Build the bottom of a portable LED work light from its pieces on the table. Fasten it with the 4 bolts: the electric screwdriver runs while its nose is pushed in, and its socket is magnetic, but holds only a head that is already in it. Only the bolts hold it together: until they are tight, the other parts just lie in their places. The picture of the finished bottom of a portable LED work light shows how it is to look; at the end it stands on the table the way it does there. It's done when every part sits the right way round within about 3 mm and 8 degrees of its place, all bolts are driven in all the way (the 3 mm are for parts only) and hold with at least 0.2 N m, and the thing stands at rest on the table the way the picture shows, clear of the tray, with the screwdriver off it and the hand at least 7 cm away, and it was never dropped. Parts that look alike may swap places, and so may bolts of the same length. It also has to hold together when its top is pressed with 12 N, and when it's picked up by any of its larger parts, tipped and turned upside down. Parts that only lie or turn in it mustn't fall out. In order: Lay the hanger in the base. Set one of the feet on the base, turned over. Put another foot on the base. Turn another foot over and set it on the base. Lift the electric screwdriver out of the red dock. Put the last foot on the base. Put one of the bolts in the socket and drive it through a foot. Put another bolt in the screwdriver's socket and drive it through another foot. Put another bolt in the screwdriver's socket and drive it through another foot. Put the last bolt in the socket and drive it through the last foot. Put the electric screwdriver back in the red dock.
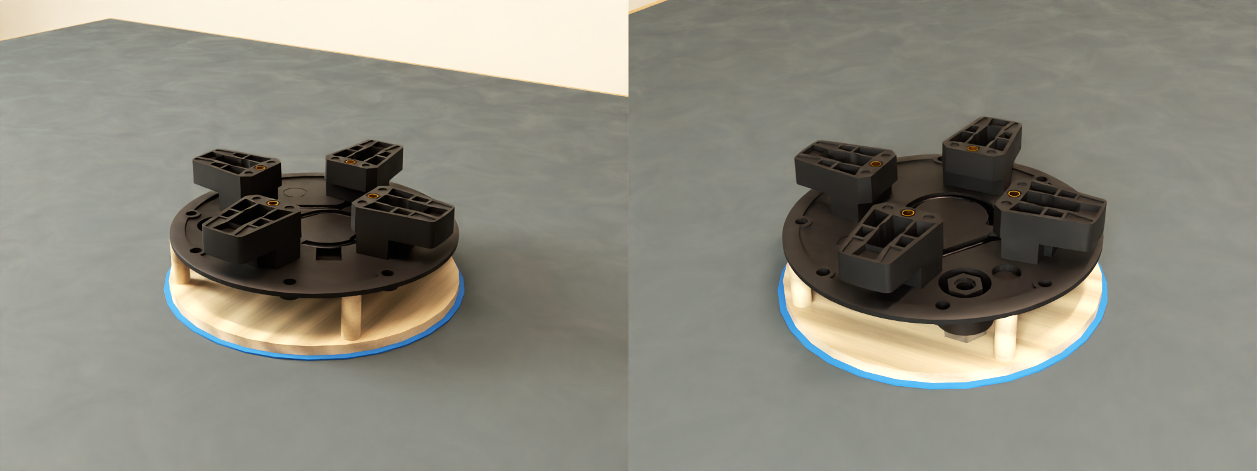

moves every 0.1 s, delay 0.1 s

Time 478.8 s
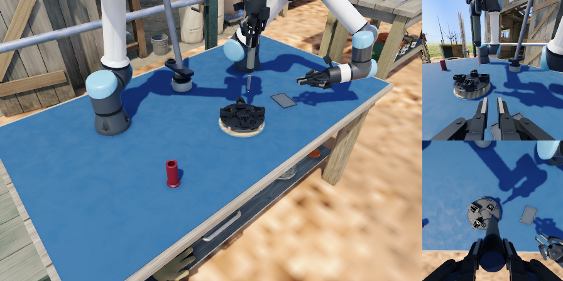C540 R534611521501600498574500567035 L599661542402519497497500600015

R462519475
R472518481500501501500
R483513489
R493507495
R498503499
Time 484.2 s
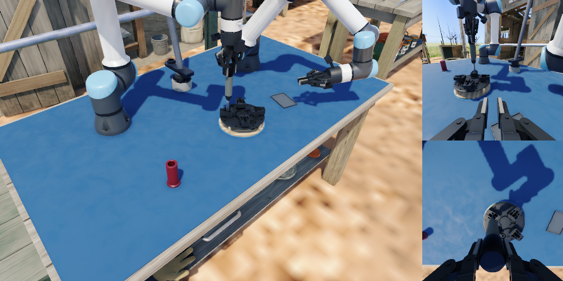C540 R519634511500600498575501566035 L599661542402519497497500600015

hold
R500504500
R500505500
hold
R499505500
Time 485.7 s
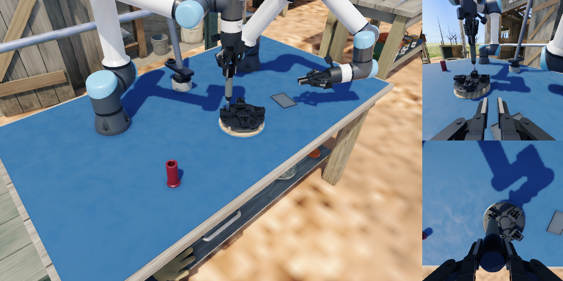C540 R519634511500600498575501566035 L599661542402519497497500600015

hold
R499505500
hold
R500505500
R500505500
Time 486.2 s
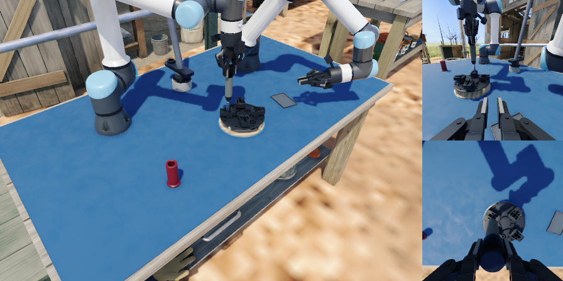C540 R519634511500600498575501566035 L599661542402519497497500600015

hold
R499505500
hold
hold
R500505500
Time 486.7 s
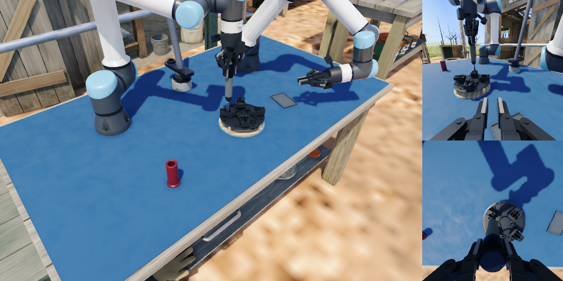C540 R519635511500600498575501566035 L599661542402519497497500600015

hold
R499505500
R499505500
hold
R500505500
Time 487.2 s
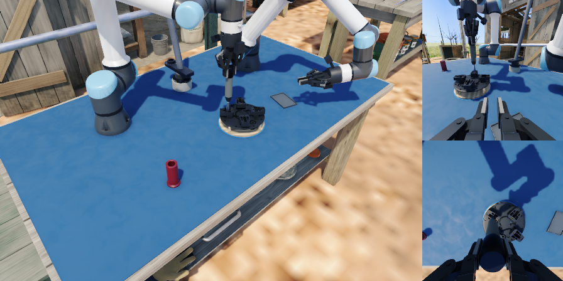C540 R519635511500600498575501566035 L599661542402519497497500600015

hold
hold
R499506500
hold
R499505500
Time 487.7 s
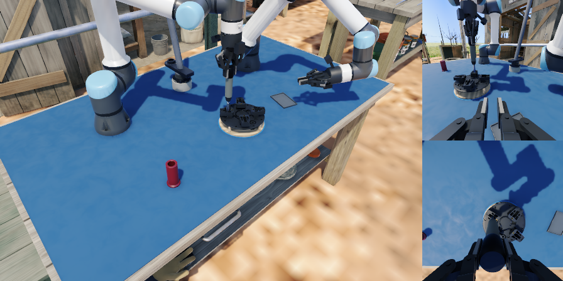C540 R519635511500600498575501566035 L599661542402519497497500600015

hold
hold
R500505500
hold
hold
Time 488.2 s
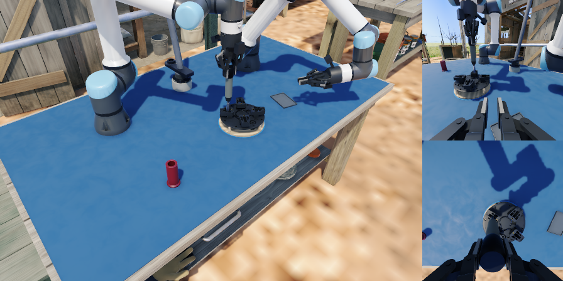C540 R519635511500600498575501566035 L599661542402519497497500600015

hold
R499506500
hold
hold
hold
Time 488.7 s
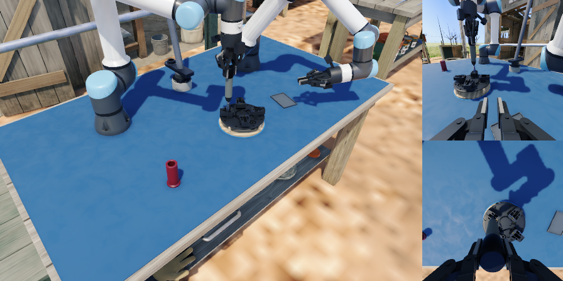C540 R519635511500600498575501566035 L599661542402519497497500600015

hold
hold
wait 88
R500505500
hold
R499501500
